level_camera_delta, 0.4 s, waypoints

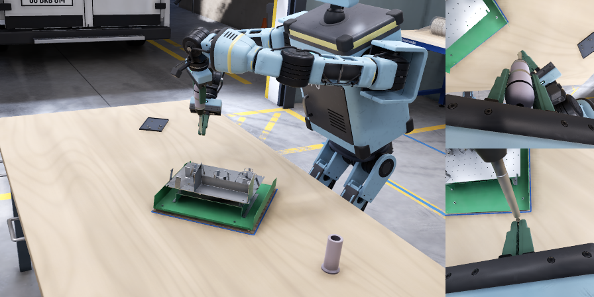R -34 654 1690, -9 79 -61, -99 0 14, 2. L -45 500 1615, 6 93 37, -44 -31 84, 36. Base. Camera 1546, 2 39 92, 100 -6 0

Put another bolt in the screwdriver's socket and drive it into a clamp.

R500499500500500500498 L501504504500500500464
